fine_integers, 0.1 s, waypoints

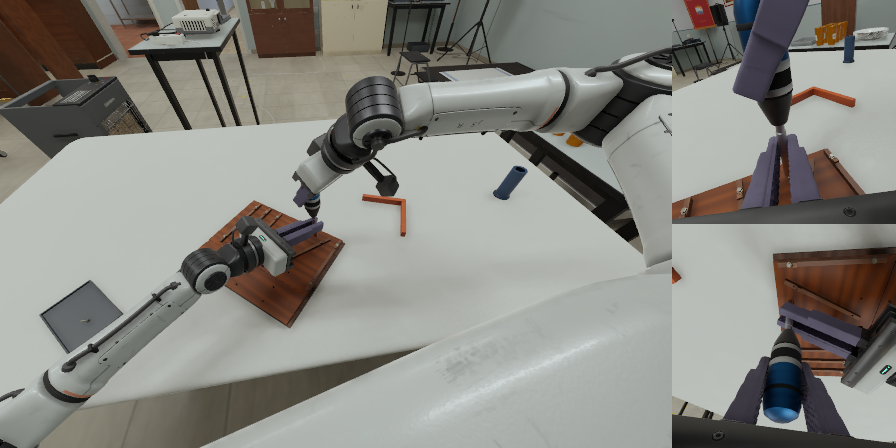R 506 -91 160, 49 26 -83, -49 87 -1, 37. L 497 -100 65, 41 -85 -34, -90 -44 -1, 11. Base. Head -20 50. Camera 142 -26 496, 60 -22 -77, -34 -94 0
50597,-9117,15985,-6484,24820,1865,3735,49716,-10049,6452,18329,-11596,12997,1077,0,0,0,-3480,8743

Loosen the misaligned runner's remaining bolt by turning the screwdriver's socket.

50742,-9367,15990,-3563,25393,1061,2744,49646,-10015,6408,18322,-11672,12867,40,0,7,0,-3445,8764
